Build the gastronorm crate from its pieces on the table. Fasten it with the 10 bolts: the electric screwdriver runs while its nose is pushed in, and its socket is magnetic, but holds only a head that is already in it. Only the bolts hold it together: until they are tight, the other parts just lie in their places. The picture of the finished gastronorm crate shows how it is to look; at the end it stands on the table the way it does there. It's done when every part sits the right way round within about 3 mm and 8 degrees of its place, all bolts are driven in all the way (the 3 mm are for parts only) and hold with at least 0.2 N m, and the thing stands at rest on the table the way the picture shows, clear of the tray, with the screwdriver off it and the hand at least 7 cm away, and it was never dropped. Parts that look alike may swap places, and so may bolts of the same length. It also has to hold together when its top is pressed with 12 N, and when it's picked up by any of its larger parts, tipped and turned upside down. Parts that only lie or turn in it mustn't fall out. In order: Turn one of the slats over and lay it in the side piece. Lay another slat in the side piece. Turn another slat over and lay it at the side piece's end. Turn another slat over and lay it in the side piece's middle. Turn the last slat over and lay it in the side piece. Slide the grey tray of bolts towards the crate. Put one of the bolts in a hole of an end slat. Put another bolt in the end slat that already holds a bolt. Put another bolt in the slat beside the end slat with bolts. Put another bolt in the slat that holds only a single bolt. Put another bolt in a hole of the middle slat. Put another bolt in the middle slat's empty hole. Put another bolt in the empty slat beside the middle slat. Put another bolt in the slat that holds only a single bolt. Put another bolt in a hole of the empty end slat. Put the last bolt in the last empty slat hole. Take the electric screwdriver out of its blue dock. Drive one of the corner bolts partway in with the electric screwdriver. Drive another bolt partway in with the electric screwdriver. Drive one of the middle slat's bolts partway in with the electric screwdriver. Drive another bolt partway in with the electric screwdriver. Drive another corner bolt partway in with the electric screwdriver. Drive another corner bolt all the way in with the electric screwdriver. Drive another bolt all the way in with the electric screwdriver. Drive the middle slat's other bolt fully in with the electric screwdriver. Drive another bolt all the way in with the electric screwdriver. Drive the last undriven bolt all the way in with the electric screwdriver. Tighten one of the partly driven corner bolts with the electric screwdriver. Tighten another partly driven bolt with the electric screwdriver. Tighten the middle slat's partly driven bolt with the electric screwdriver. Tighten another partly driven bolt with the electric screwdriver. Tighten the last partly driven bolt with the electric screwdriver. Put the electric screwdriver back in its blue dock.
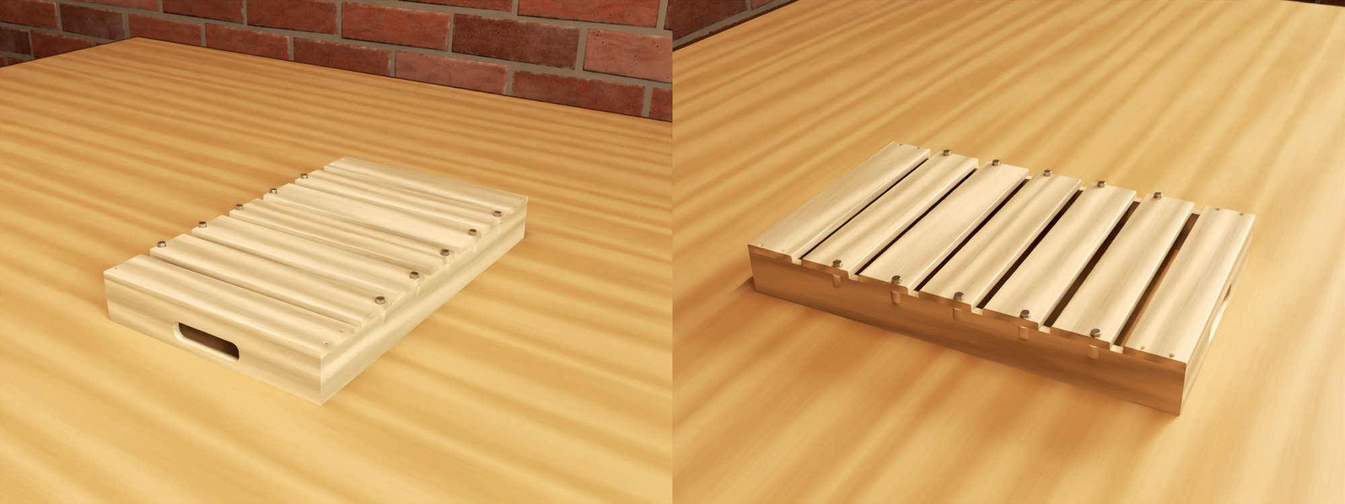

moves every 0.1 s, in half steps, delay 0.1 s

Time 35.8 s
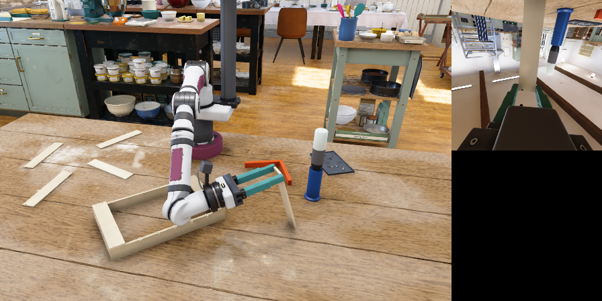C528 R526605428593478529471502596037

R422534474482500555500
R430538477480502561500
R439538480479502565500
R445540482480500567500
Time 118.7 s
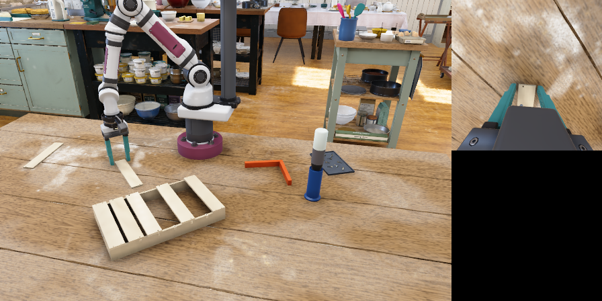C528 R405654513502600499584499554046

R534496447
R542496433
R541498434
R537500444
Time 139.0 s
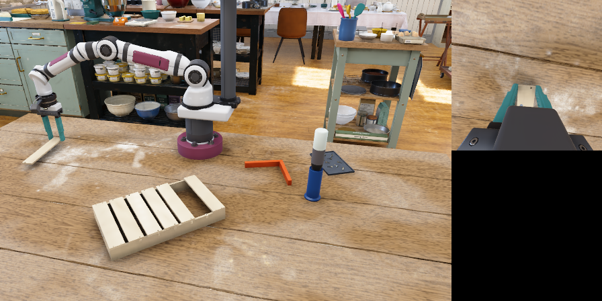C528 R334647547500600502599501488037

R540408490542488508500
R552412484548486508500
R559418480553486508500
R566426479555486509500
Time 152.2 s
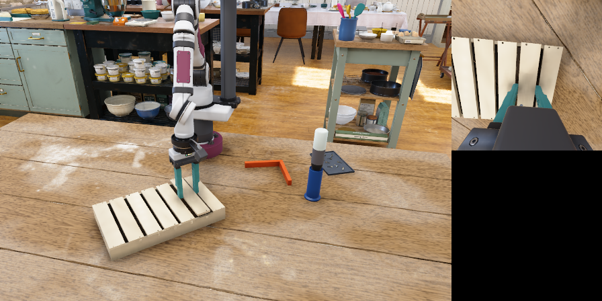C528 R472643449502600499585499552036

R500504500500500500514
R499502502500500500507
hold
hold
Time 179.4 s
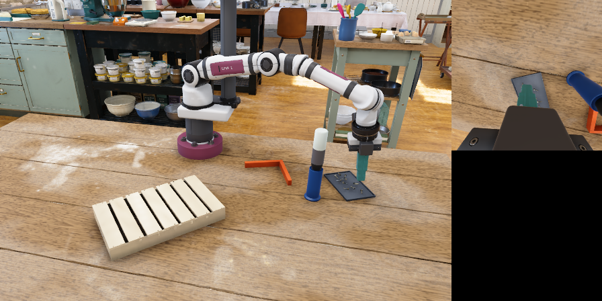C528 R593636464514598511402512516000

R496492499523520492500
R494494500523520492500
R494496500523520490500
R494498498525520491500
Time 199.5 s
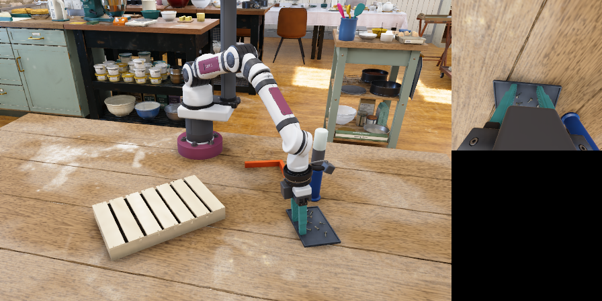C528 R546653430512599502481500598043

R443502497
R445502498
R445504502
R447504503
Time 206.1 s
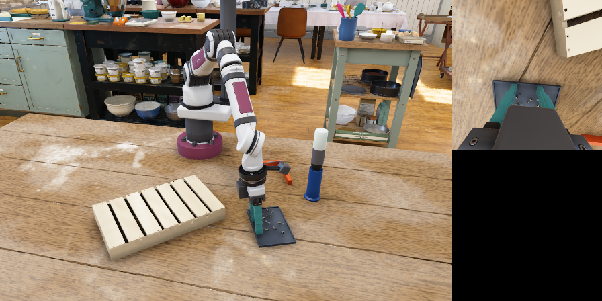C528 R519653430511599502481500598043

R506492500501504503500
R507482498501508503492
R508478497502526505500
R510482495505546509489
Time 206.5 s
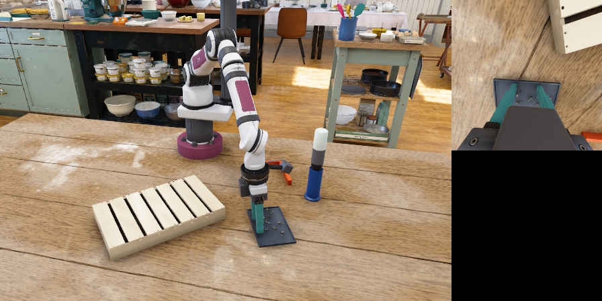C528 R520651430510600503484499599039

R514488492506560511500
R520492493506566513492
R523494492508568514500
R525496491508570514492
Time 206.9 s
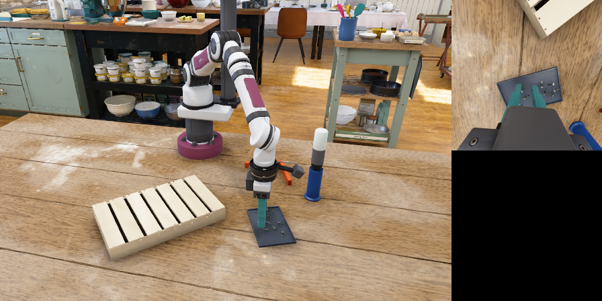C528 R523648428503600504523495597020

R523498492506572513500
R523498492506570513500
R523500492506568511500
R521502491506566511500
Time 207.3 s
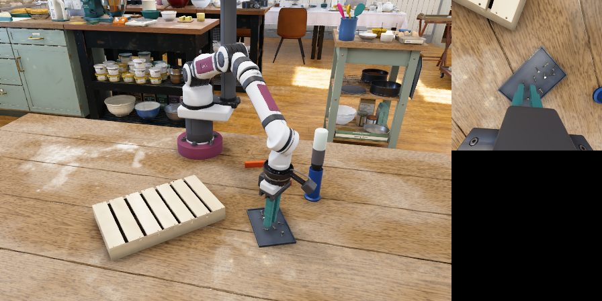C528 R528648425497599510568495574012

R516504493505556510500
R512506496503542508500
R507508498503524503500
R503510499502510501500
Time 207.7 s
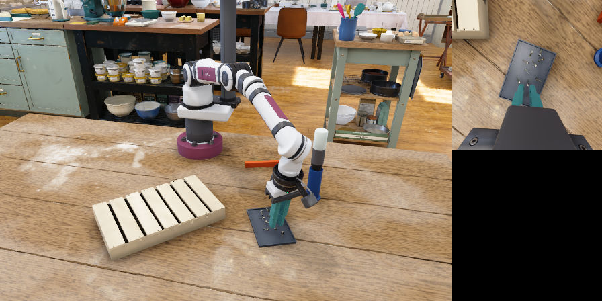C528 R530649422494599516591499541012

R500508500
hold
hold
hold
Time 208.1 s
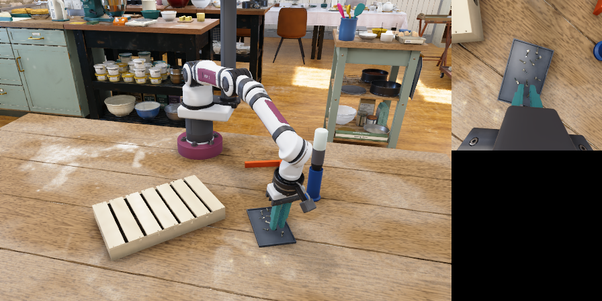C528 R531650422495598517593499537012

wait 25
R500502500
R501508498
R501516498498498499500
R501516498
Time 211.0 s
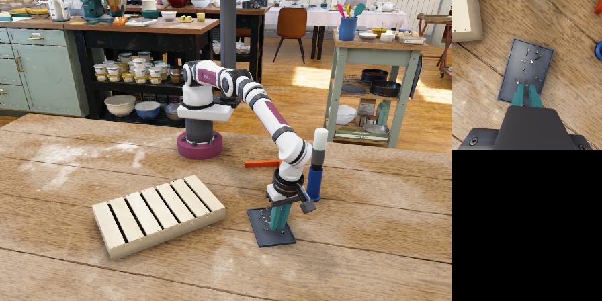C528 R531651422495598517593499537012

R501512498
hold
R500502500
hold
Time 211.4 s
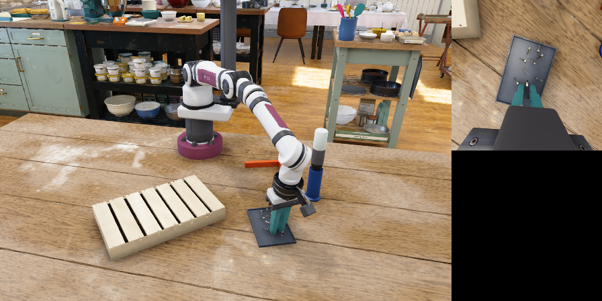C528 R531653422495598516593499538012

hold
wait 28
R500502500502500501497
hold
R500502500500500500500
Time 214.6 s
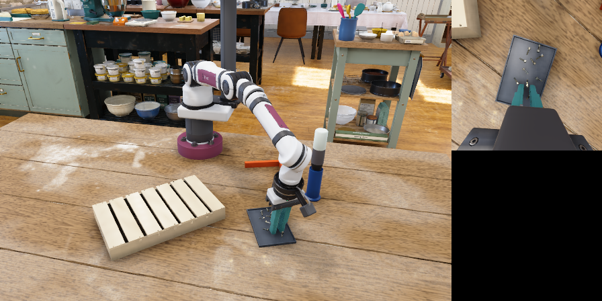C528 R531653422494598517593499538009

hold
hold
hold
R500502500500500500492
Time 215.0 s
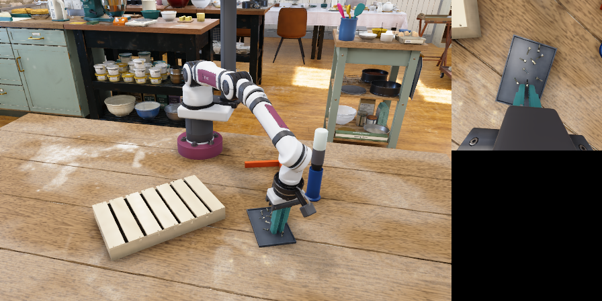C528 R531653422494598517593499538008

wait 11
R500500500
R497488501
R496472500498500499500
R482460502493500495500
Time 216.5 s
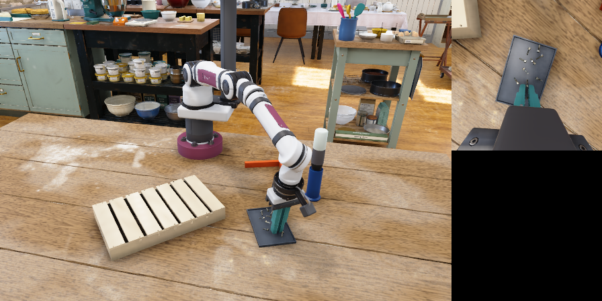C528 R531653422495598517593499538006

R467456506484498492500
R445456513477496487500
R429458517474496485500
R413462519472496485500
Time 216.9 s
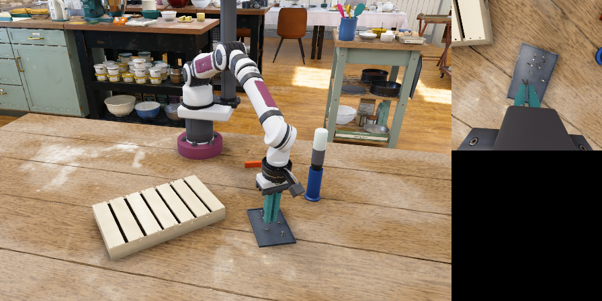C528 R525644423501600506592497539006

R403466522472496485500
R396470524474496485500
R397474522473498487500
R404480520475498488500
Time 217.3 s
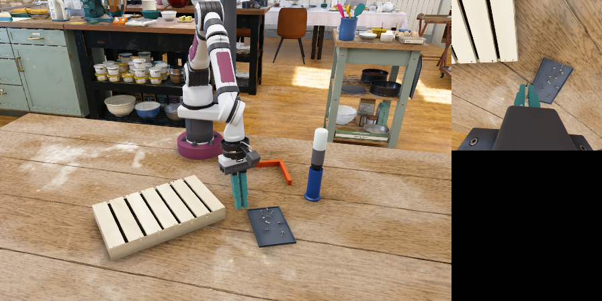C528 R506636427513598484590494542006

R413486519478498489500
R423490515481498493500
R434492510483498493500
R439494508485498494500
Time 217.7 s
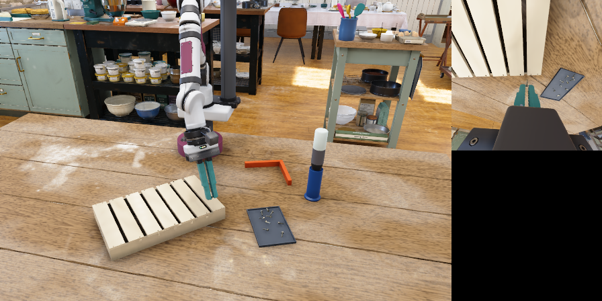C528 R488631430522592468590494544006

R441494509485498494500
R437496512483498493500
R431494512481498493500
R423494510480498490500
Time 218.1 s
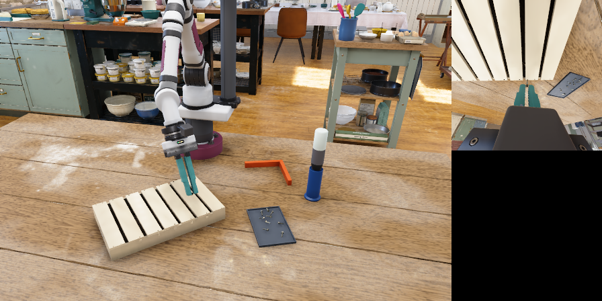C528 R475629432527587458589495546006

R413494513477496489500
R403496518472496489500
R396500519470498488500
R391502521468498488500
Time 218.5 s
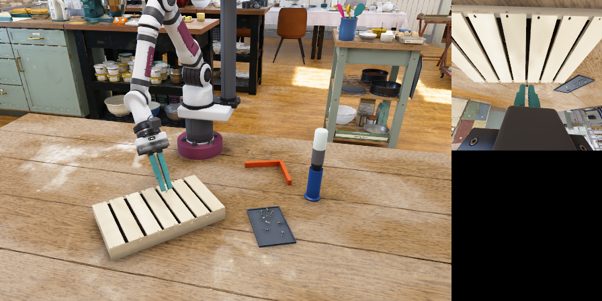C528 R457627436535576445587495548006

R389504521467498485500
R393508520467498485500
R398514520465498486500
R415520518467498487500
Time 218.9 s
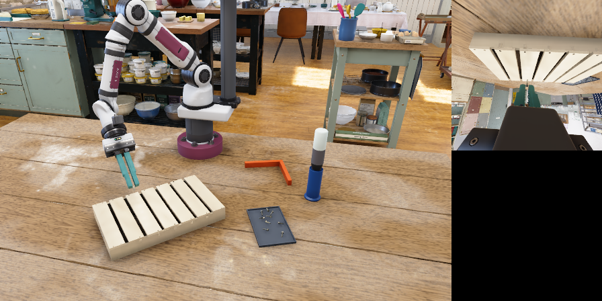C528 R435627440543557429586498550006

R435524513472500489500
R463526507485500494500
R487526501494500498500
R499522497
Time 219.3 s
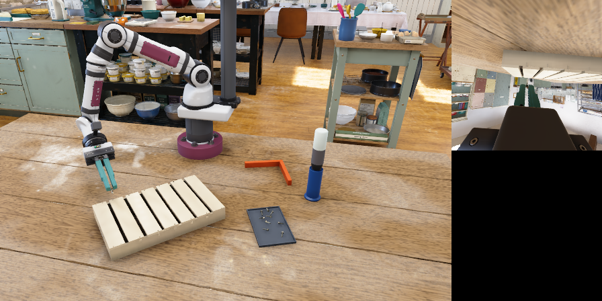C528 R420630443547538420586501551006

R501516498
R502510501
hold
hold
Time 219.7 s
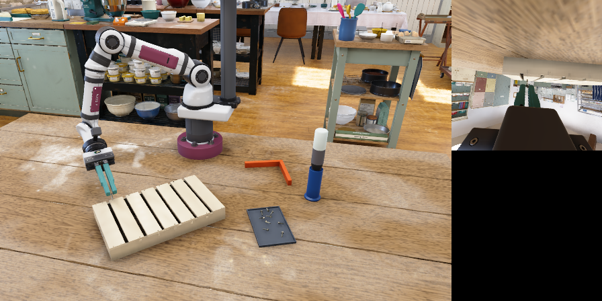C528 R420634443547538420586501551006

R500500500
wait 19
R500502500
R498504499
R497508501
R497510501
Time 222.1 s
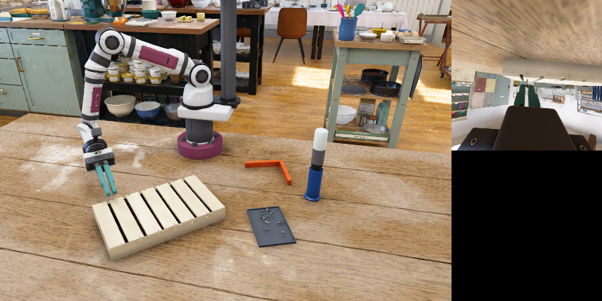C528 R420634443547538420586501551006

R500508500
R500504500
hold
hold
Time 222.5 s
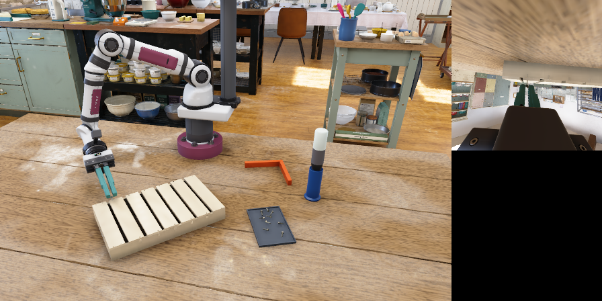C528 R420636443547538420586501551006

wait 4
R500502500
R502504501
R502506501
R502506501
R500506500
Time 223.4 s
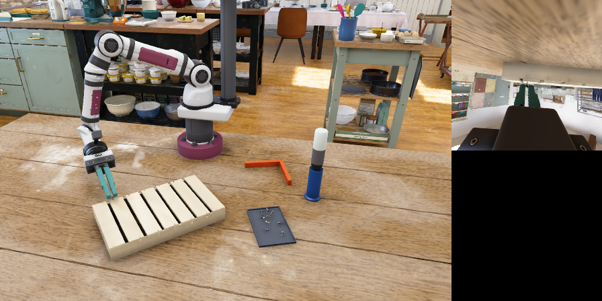C528 R420637444547538420586501551006

hold
hold
R500504500
R498504499
hold
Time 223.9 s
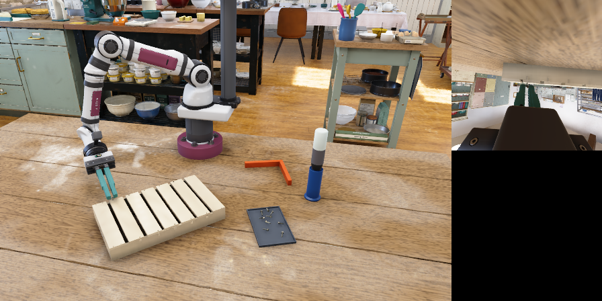C528 R420637443547538420586501551006

R501504498
R503504499
R504504501
hold
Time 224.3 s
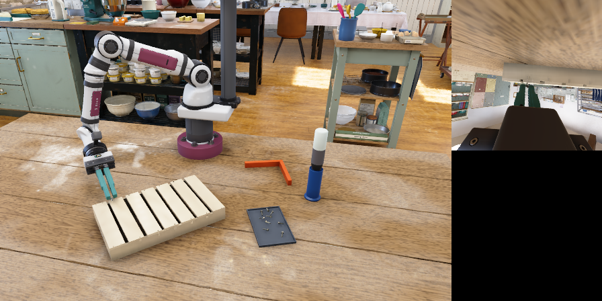C528 R420637443547538420586501551006

R499504502
hold
hold
hold
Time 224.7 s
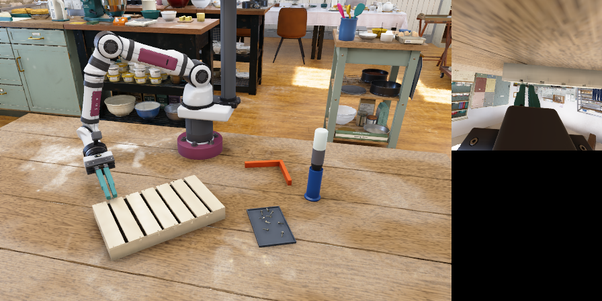C528 R420637443547537420586501551006

R502504501
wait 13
R502502501
R500500500
R500502500
R502504501
R503504503
